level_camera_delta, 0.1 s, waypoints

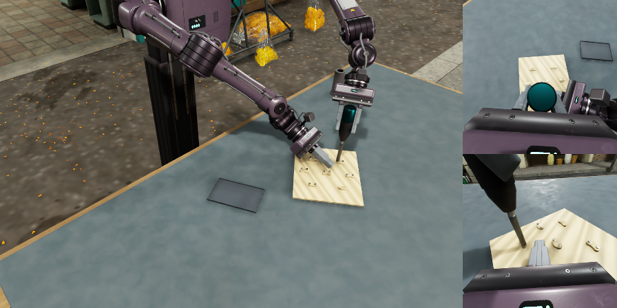R 302 750 863, 69 47 -55, -62 0 -78, 0. L 331 621 873, -20 82 -54, -94 0 35, 35. Base. Camera 772, 0 64 77, 100 1 0

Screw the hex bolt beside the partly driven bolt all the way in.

R498508500501500503500 L500505500501500500465 B500500500
